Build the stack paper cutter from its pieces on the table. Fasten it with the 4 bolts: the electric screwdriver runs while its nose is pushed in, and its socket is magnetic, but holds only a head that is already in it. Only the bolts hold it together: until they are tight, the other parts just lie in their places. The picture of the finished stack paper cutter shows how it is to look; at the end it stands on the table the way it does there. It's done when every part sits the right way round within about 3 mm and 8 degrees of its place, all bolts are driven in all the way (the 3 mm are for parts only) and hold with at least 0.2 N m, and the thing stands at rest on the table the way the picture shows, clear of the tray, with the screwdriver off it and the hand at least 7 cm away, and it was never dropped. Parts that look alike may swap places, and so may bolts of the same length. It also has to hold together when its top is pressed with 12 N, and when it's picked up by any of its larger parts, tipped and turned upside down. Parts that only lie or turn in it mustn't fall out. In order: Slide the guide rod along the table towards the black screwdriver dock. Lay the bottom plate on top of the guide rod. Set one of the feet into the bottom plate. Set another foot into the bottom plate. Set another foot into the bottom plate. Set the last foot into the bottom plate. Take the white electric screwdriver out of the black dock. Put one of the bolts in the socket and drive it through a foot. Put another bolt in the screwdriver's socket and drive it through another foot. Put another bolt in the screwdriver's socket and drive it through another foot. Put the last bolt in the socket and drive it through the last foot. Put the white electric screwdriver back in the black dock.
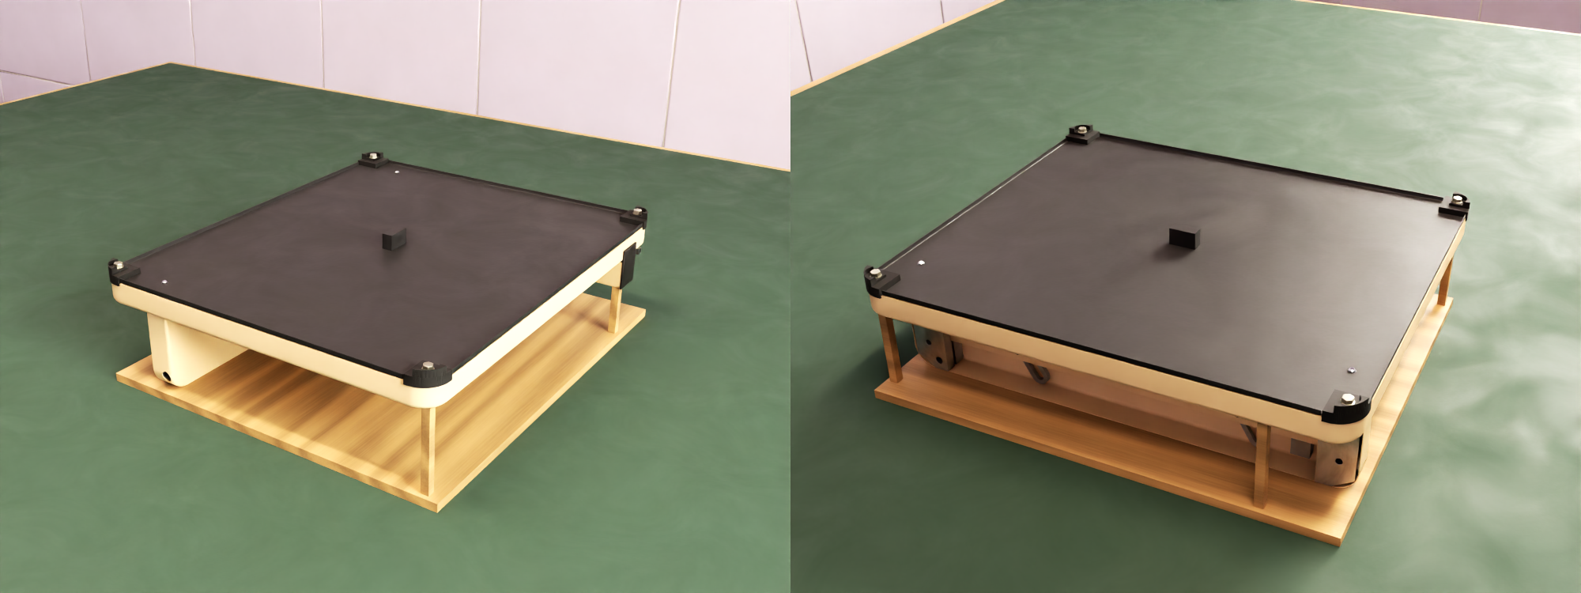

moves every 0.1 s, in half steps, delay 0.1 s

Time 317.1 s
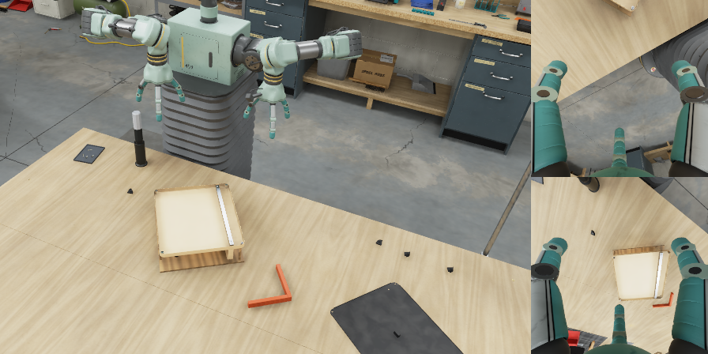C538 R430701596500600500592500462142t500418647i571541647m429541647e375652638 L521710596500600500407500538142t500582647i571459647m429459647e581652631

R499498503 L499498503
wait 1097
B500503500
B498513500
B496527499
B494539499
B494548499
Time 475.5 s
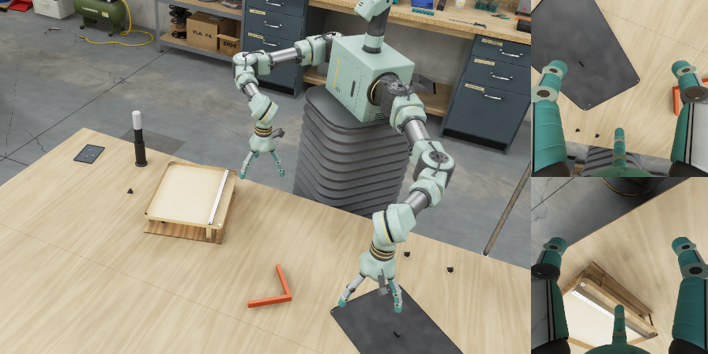C538 R519760598500600500519500402142t500418647i572541646m429541647e501693666 L590745449500600500410500456142t500582647i571459647m429459647e633684507

hold
hold
hold
hold
hold
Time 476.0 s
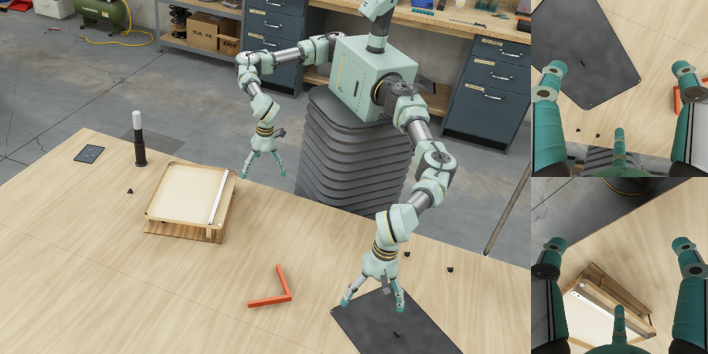C538 R518760598500600500518500402142t500418647i572541646m429541647e501693666 L589745450500600500410500456142t500582647i571459647m429459647e632684507

hold
hold
hold
hold
hold
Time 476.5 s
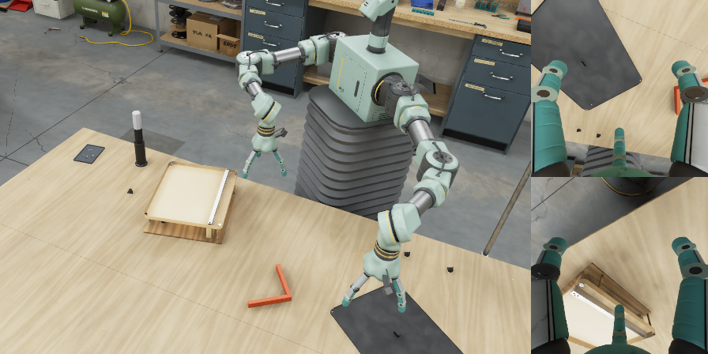C538 R519760597500600500519500402142t500418647i572541646m429541647e501693666 L590745450500600500410500456142t500582647i571459647m429459647e632684507

hold
hold
hold
hold
hold
L504502505t500495500i496503500m504503500
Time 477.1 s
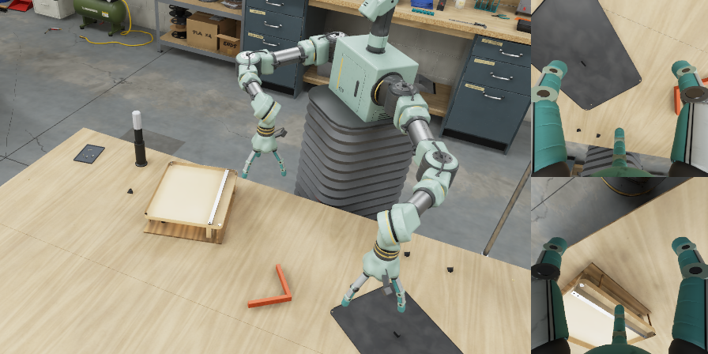C538 R519760598500600500519500402142t500418647i572541646m429541647e501693666 L590745450500600500410500456142t500582647i571459647m429459647e632684507

L513512505
L528526507t500488500i490506500m510506500
L545542506500498500500t500489500i490505500m510505500
L562560506t500491500i490505500m510505500
L578576506500496500500t500494500i490505500m510505500
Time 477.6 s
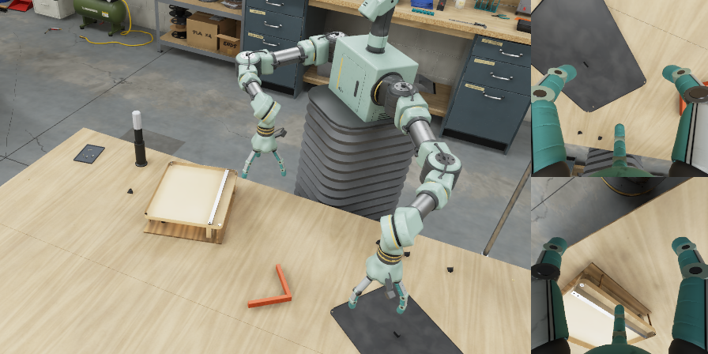C538 R519760598500600500519500402142t500418647i572541646m429541647e501693666 L595751450500600500410500455119t500568647i559466647m441466647e637686507

L591584506t500495500i490506500m510506500
L599588505500496500500t500495500i490506500m510506500
L598586503498496501500t500494500i491506500m510506500
L590582505498496501500t500493500i490506500m510506500
L575576505t500492500i490506499m510506499
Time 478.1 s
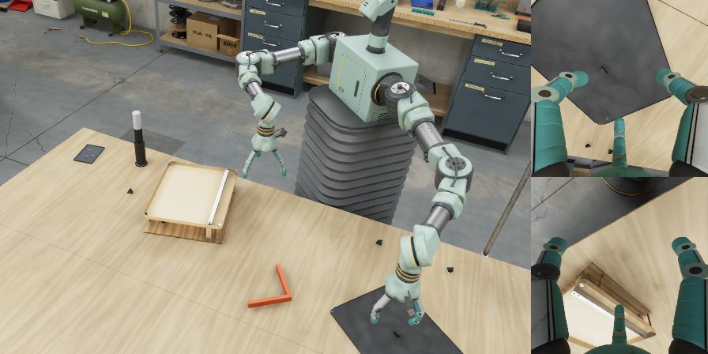C538 R519760597500600500519500402142t500418647i572541646m429541647e501693666 L612768450500600500412500453092t500559647i545474647m456474647e647689509

L556570507500496500500t500491500i490506495m510506495
L540562506t500491499i489506490m510506490
L525552506t500491500i489506487m511506487
L513540505t500489495i490506490m510506490
L507524506t500488492i497502495m504502495
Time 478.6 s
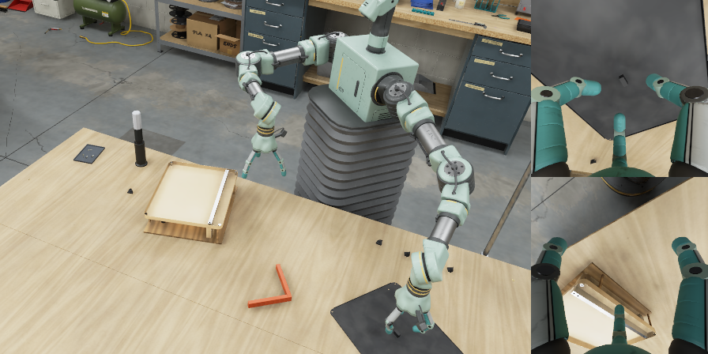C538 R519760597500600500519500402142t500418647i572541646m429541647e501693666 L620780451500600500412500452057t500545646i528484634m472484634e648692510

Lt500488488i497502498m503502498
Lt500488490
Lt500491497i495503498m505503498
Lt500494501i488507494m512507494
Lt500490498i482510489m518510489
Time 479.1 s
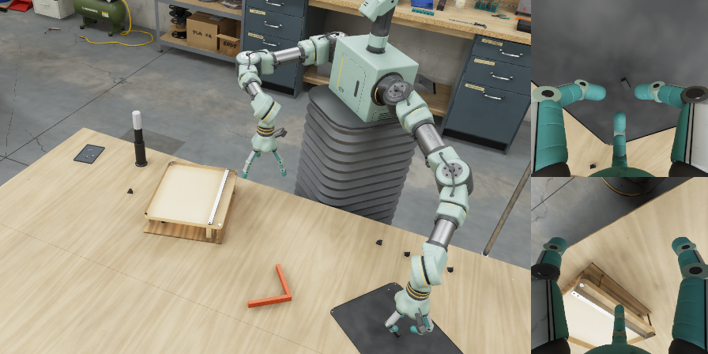C538 R519760598500600500519500402142t500418647i572541646m429541647e501693666 L620782451500600500412500452036t500529635i522488631m478488631e648693510

Lt500489494i483510489m517510489
Lt500490492i492505496m508505496
Lt500506500i514492509m486492509
Li516490510
hold
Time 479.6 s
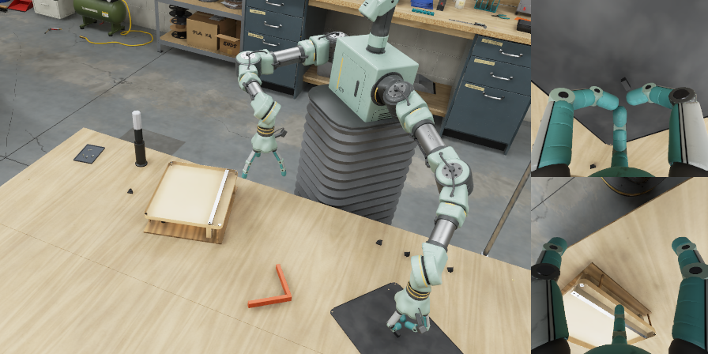C538 R519760598500600500519500402142t500418647i572541646m429541647e501693666 L620782451500600500412500452027t500524632i518490630m482490630e648693510

hold
hold
Li501499501
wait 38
L499498503
L497510503
L496524502
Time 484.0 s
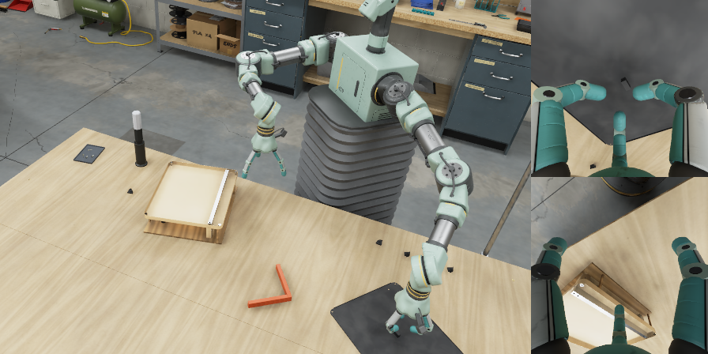C538 R519760598500600500519500402142t500418647i572541646m429541647e501693666 L620782451500600500412500452039t500528633i524486633m476487633e647693509

L496536502
L496538502
L497536503
L500528504
L500518504
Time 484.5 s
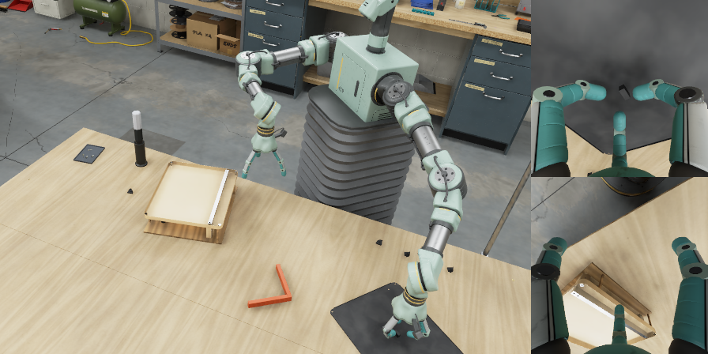C538 R519760597500600500519500402142t500418647i572541646m429541647e501693666 L619789451500600501412500452039t500528633i524486633m476487633e643698509

hold
hold
Lt500496500i496502500m504502500
Lt500495500
Li495503500m504502500
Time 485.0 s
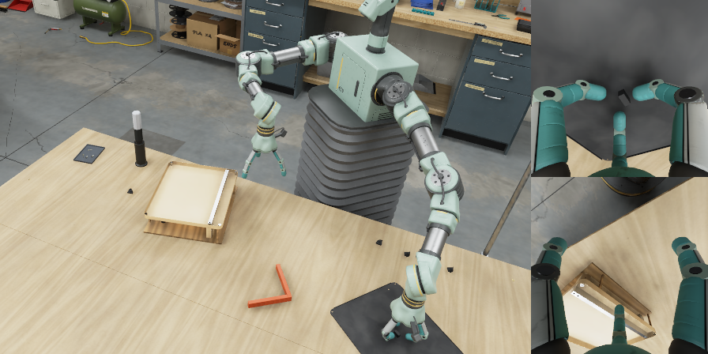C538 R519760598500600500519500402142t500418647i572541646m429541647e501693666 L619791451500600500412500452036t500526632i523487633m478487633e642699509

Lt500497501i495503500m504502500
Lt500498501i495503500m504502500
Lt500498501i495503500m504503500
Lt500497500i495503500m504503500
Lt500497500i495503500m504503500
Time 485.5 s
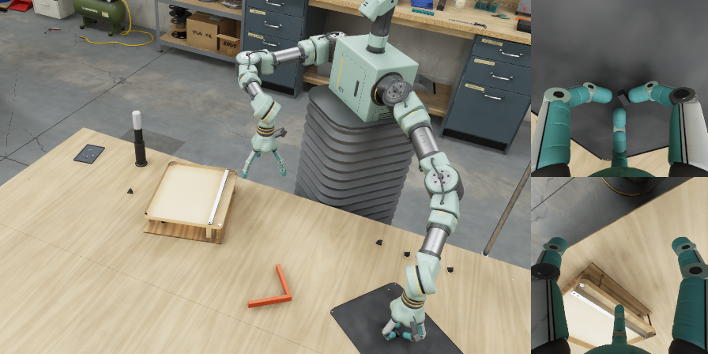C538 R519760598500600500519500402142t500418647i572541646m429541647e501693666 L619791451500600500412500452023t500521632i516491633m483490633e642699509

Lt500496501i495503500m505502500
Lt500497501i495503500m505502500
L502496504t500501501i495503500m505502500
L503498505i495503500m504503500
Li495503500m504503500
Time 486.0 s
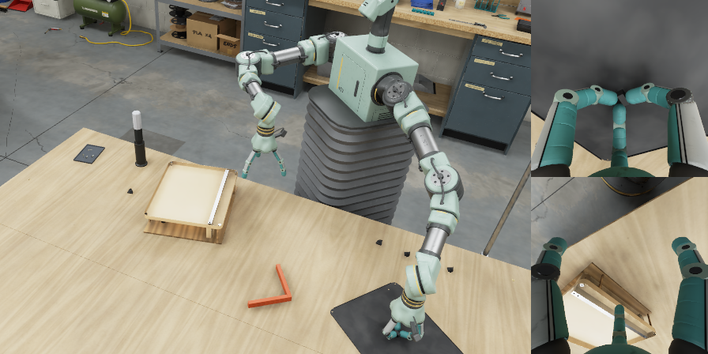C538 R519760598500600500519500402142t500418647i572541646m429541647e501693666 L619790451500600500412500452011t500518632i509495633m490494633e642699509

Li495503500m504503500
L502496504m505503500
Lt500497499i496502497m504502497
Lt500491496i489506490m511505491
Lt500486492i483509483m517509484
Lt500485491i481510481m518509482
